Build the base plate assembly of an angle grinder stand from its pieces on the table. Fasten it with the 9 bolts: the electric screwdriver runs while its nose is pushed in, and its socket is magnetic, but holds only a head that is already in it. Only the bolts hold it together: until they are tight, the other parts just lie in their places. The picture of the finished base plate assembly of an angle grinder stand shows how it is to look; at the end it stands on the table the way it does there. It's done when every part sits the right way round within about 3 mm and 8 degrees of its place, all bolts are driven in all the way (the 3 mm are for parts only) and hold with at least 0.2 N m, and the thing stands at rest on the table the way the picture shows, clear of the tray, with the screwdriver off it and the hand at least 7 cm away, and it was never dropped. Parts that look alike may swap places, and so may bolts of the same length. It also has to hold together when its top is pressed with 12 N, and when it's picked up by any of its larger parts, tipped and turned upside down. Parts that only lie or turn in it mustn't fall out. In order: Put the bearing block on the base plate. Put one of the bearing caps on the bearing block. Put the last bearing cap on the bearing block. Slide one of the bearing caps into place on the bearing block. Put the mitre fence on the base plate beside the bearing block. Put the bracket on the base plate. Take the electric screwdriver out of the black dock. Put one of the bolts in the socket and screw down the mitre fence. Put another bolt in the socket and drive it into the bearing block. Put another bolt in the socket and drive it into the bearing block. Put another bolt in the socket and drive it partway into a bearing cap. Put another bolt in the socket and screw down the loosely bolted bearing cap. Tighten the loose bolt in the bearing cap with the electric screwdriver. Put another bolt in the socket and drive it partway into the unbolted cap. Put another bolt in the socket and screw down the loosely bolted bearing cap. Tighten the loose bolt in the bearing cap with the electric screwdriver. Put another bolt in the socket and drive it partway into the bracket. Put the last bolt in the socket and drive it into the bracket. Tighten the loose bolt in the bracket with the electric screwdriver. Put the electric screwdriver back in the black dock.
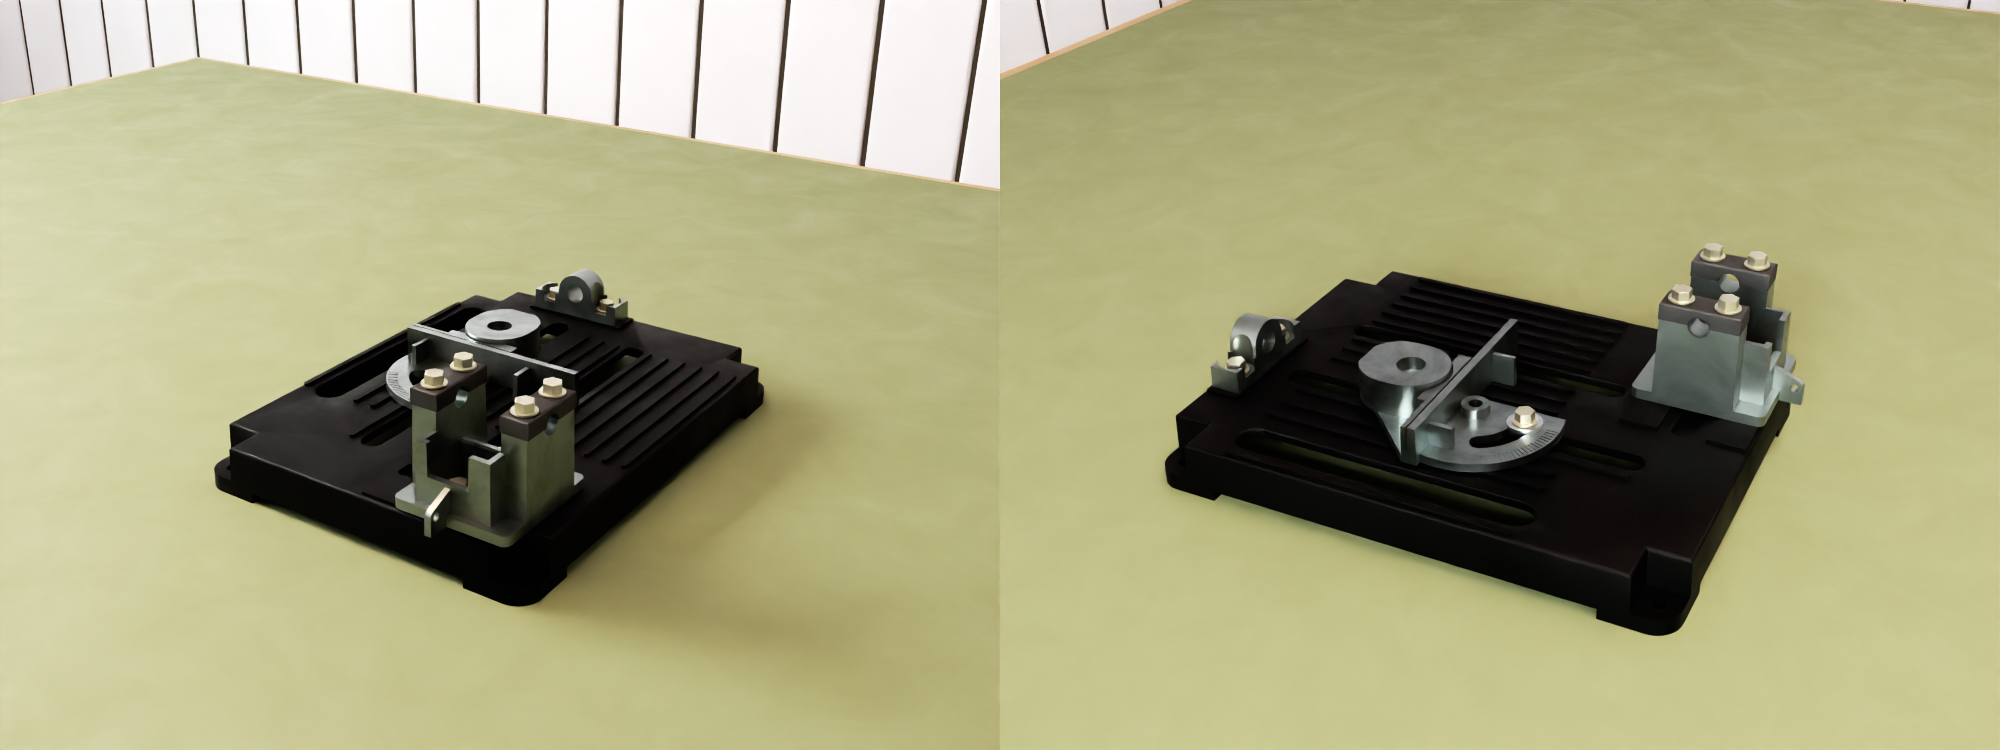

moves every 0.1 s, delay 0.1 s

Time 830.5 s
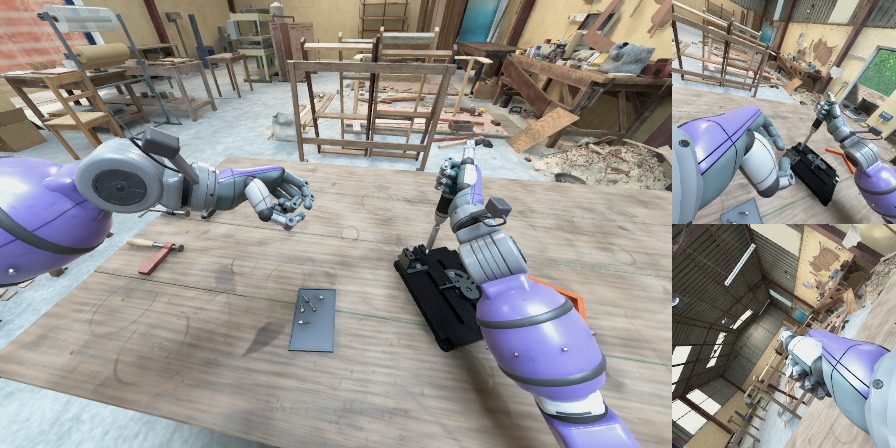C542 R548551357437486577578488562000t554600578i522535561m505532559r488529555e579594242 L490555319578557474469499405005t517467606i518439608m506456574r490460566e383546268 E510542

R500502499
R500501500
R500501500
R500501500
hold
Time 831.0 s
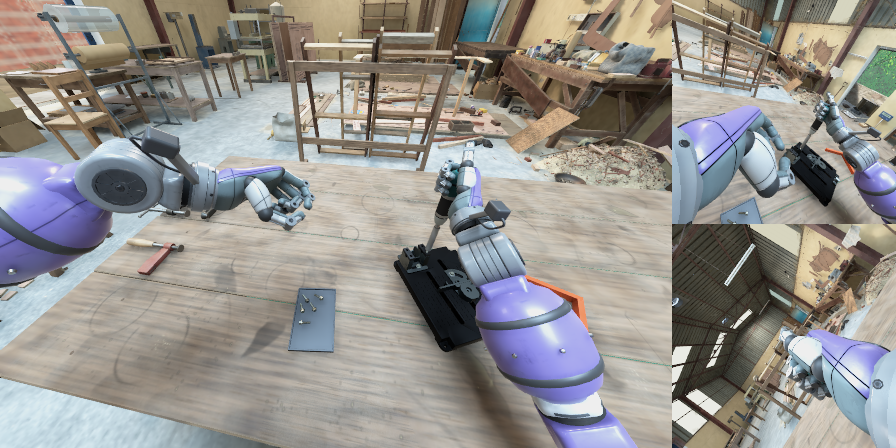C542 R548552357437486577578488562000t554600578i522535561m505532559r488529555e579595242 L490555319578557474469499405005t517467606i518439608m506456574r490460566e383546268 E510542

R500501500
hold
hold
hold
R500502500
hold
R500500500
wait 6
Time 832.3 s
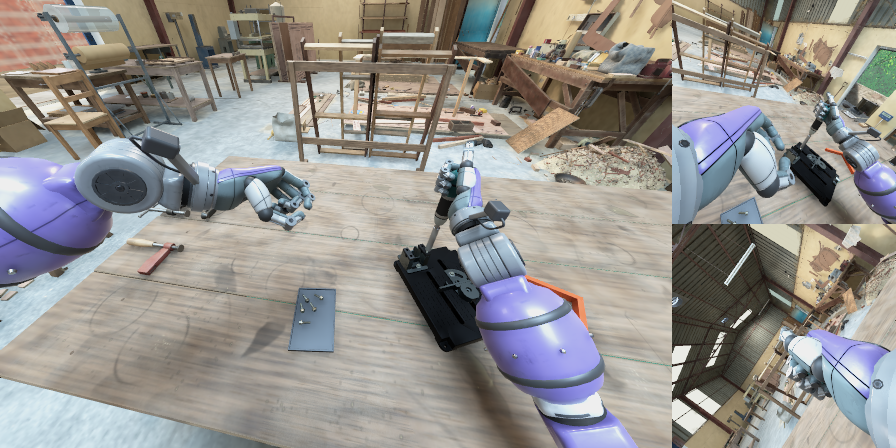C542 R548552357437487577578488562000t554600578i522535561m505532559r489529555e579595242 L490555319578557474469499405005t517467606i518439608m506456574r490460566e383546268 E510542

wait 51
R500499500
R500498500
R500497499
hold
hold
R499500500
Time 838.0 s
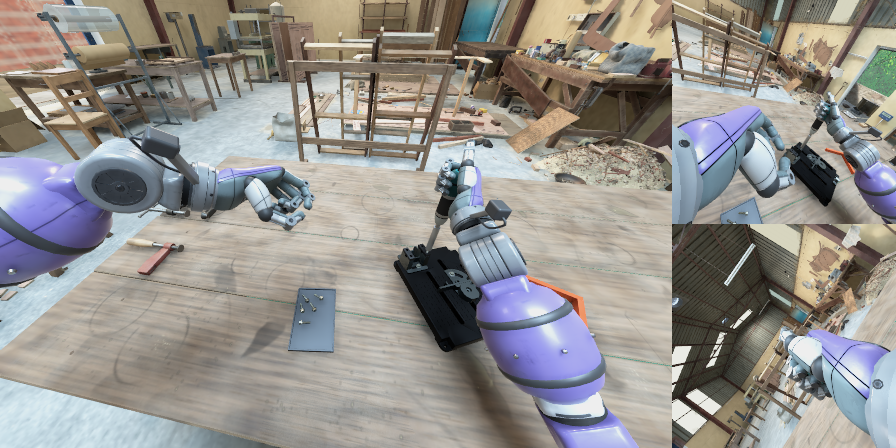C542 R548552357437486577578488562000t554600578i522535561m505532559r488529555e579595242 L490555319578557474469499405005t517467606i518439608m506456574r490460566e383546268 E510542

R499501500
hold
R500501499
R500501500
hold
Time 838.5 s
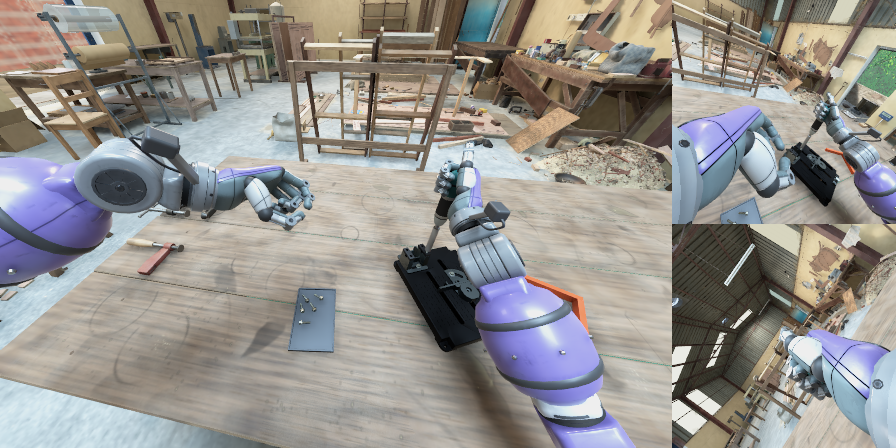C542 R548552356437486577578488562000t554600578i522535561m505532559r488529555e579595241 L490555319578557474469499405005t517467606i518439608m506456574r490460566e383546268 E510542

R500501500
hold
hold
R500500500
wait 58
R500499500
R501498500
R501497500
hold
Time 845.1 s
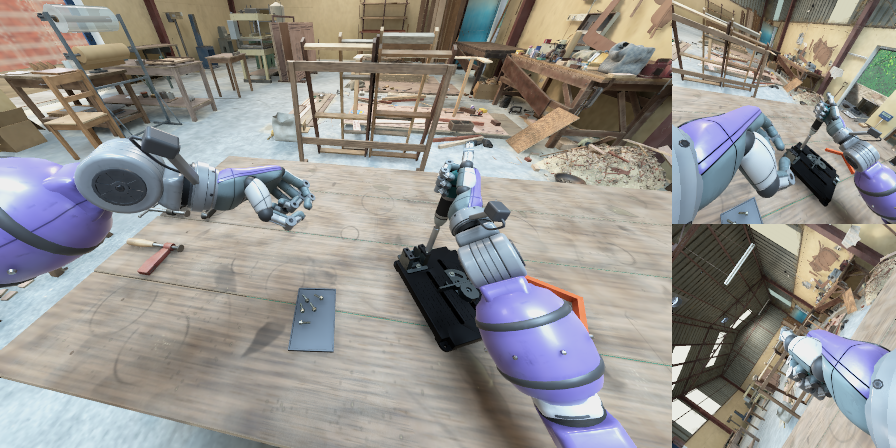C542 R548552357437487577578488562000t554600578i522535561m505532559r488529555e579595241 L490555319578557474469499405005t517467606i518439608m506456574r490460566e383546268 E510542

R500500500
hold
hold
R500500500
hold
hold
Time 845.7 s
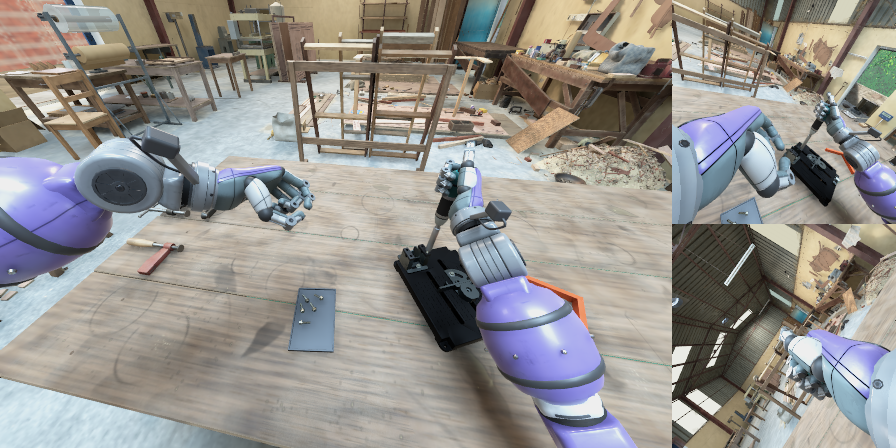C542 R548552357437486577578488562000t554600578i522535561m505532559r488529555e579595241 L490555319578557474469499405005t517467606i518439608m506456574r490460566e383546268 E510542

R500500500
hold
R499501500
hold
R500501499
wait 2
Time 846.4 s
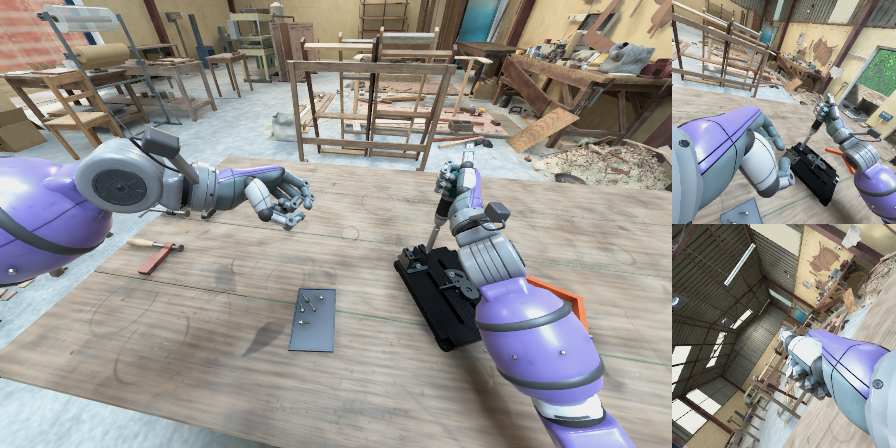C542 R548552356437486577578488562000t554600578i522535561m505532559r488529555e579595241 L490555319578557474469499405005t517467606i518439608m506456574r490460566e383546268 E510542

R500500500
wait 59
R500501501
hold
R500503500
R500503500
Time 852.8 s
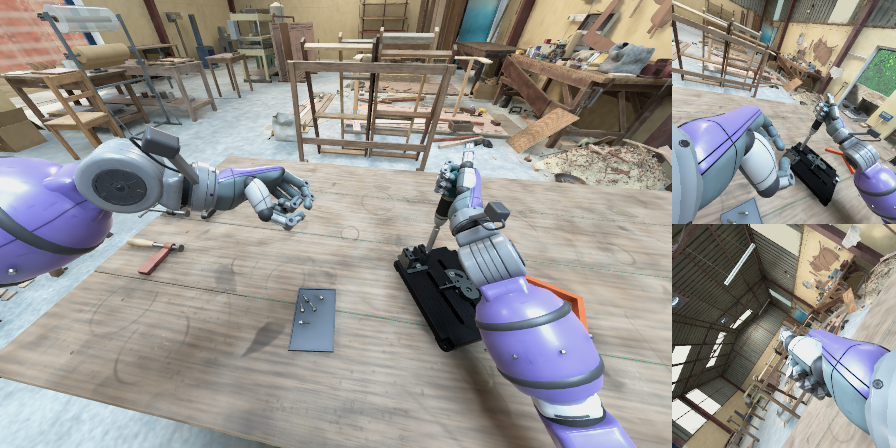C542 R548553353437487577578488562000t554600578i522535561m505532559r489529555e579596238 L490556315578557474469499405005t517467606i518439608m506456574r490460566e383547264 E510542

R500504500
hold
R501504500
R501504500
R501505500
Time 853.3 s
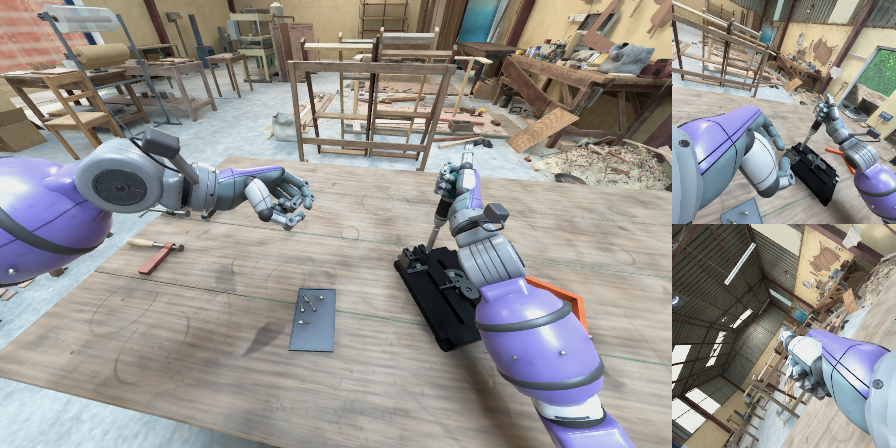C542 R548554353437487577578488562000t554600578i522535561m505532559r489529555e579596238 L490556315578557474469499405005t517467606i518439608m506456574r490460566e383547264 E510542

hold
R500504501
R500504501
hold
R501504500
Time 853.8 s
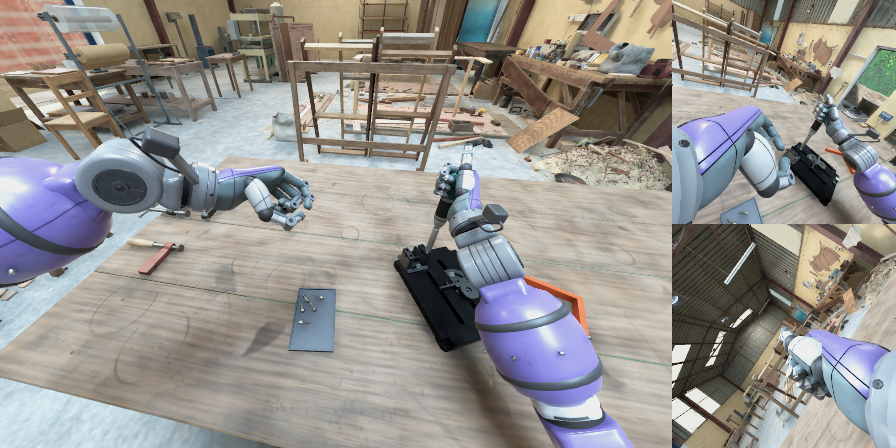C542 R548554353437487577578488562000t554600578i522535561m505532559r489529555e579596238 L490556315578557474469499405005t517467606i518439608m506456574r490460566e383547264 E510542

hold
hold
hold
hold
hold
